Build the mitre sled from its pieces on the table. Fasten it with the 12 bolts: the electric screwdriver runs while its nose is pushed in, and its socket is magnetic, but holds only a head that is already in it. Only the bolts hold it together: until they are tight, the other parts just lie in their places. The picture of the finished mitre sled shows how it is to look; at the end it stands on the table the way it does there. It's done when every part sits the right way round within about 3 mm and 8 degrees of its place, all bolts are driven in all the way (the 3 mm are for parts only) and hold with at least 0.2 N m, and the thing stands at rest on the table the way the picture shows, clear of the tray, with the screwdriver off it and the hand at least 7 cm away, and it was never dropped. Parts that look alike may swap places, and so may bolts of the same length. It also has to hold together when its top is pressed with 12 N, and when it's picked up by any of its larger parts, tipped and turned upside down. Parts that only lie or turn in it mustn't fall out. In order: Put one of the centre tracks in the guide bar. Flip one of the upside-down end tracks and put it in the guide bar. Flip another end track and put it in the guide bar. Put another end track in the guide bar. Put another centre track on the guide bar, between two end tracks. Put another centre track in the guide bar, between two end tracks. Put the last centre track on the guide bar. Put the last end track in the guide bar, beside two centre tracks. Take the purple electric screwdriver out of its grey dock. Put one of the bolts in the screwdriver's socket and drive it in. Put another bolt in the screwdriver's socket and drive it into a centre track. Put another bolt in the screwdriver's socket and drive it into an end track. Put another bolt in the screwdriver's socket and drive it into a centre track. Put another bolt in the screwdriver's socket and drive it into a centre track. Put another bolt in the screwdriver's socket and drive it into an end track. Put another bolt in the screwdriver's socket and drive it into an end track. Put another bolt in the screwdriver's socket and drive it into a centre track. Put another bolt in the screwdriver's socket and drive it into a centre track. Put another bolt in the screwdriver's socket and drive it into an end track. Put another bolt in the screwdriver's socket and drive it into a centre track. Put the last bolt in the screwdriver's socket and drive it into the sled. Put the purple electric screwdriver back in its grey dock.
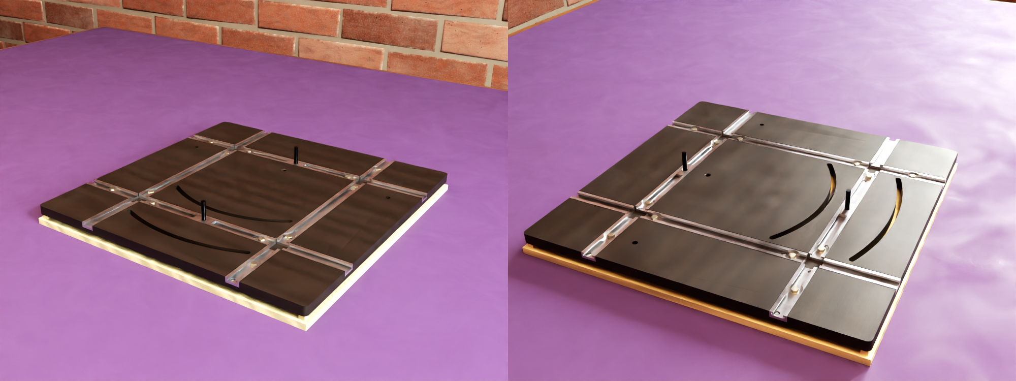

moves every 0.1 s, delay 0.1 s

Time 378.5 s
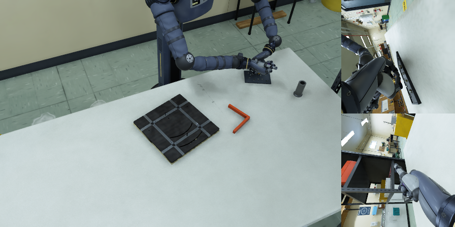C550 R637792585589465530543536417000t566595580i521538573m505532565r489530563l471543573e516776565 L624835605500550414600500500000t517461606i519448608m507456568r490459561l478460555e629775712

Lt500498500
R500500500500500500500
hold
Li501503498
L499499500t500496498i501505497m500500499r500499499l500500499
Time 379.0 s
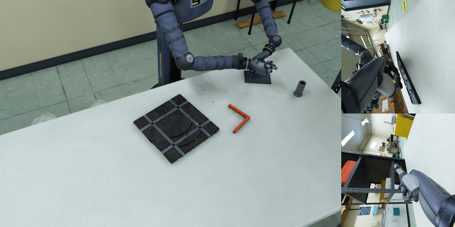C550 R637792585588465530543536417000t566595580i521538573m505532565r489530563l471543573e516776565 L624835605500550414600500500000t517460606i519448608m507456568r490459561l478460555e629775712

L499499499m500500497r500499498l500499498
L499498499t500495497i500506496r500500497
L498497498i501506496m500500497r499499497l500499498
L498496498m500499498l500499498
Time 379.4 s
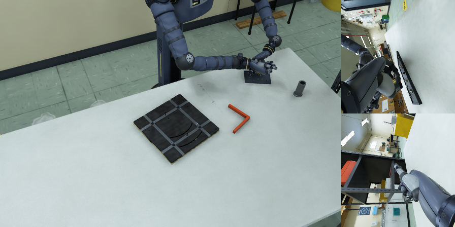C550 R637792585588465530543536417000t566595580i521538573m505532565r489530563l471543573e516776565 L623834604500550414600500500000t517460606i519448608m507456565r490458558l478459553e629775712

L498496498m500499498
L499498497r500499499
L500499497
L500500497
